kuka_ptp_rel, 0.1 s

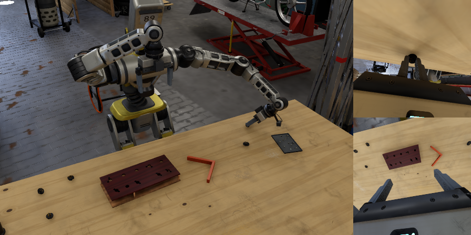R joints 123 27 -80 86 -60 115 -112, 388 -111 1207, 0 0 -100, 1 100 0, 110. L joints 53 69 -77 59 -73 103 8, 293 483 783, -53 -40 -75, 42 -89 18, 17. Torso joints 379. Base. Camera 1393 -589 1794, -73 41 -55, 49 87 0

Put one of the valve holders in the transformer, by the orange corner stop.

L: PTP_REL {A1 0.15, A2 0.22, A3 0.08, A4 0.32, A5 0.02, A6 0.19, A7 0.18}
L: GRIP(11.2)
